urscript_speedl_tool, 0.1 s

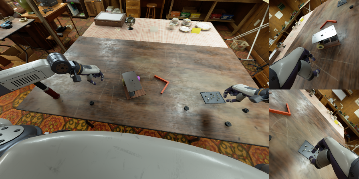R 554 498 263, 0 100 0, -11 0 99, 4, tips 16 31 122, 17 57 122, 6 43 72, -10 40 64, -22 39 58. L -231 467 367, 0 100 0, -74 0 -67, 21, tips 15 -22 124, 16 -72 125, 6 -43 74, -10 -40 66, -21 -39 59. Base. Head 8 57. Camera 620, 0 84 54, 100 0 0

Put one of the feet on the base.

speedl(in_tool([-0.193, -0.035, 0.033, 0.01, -0.02, 0.38]), a=5) # right
rq_move(183) # right
set_thumb([0.000, 0.000, 0.000]) # right
set_index([0.000, 0.000, 0.000]) # right
set_middle([0.000, 0.000, 0.000]) # right
set_ring([0.000, 0.000, 0.000]) # right
set_little([0.000, 0.000, 0.000]) # right
speedl(in_tool([0.000, 0.000, 0.000, 0.00, 0.00, 0.00]), a=5) # left
rq_move(182) # left
set_thumb([0.000, 0.000, 0.000]) # left
set_index([0.000, 0.000, 0.000]) # left
set_middle([0.000, 0.000, 0.000]) # left
set_ring([0.000, 0.000, 0.000]) # left
set_little([0.000, 0.000, 0.000]) # left
set_base([0.000, 0.000, 0.00])
set_head([0.00, 0.00])
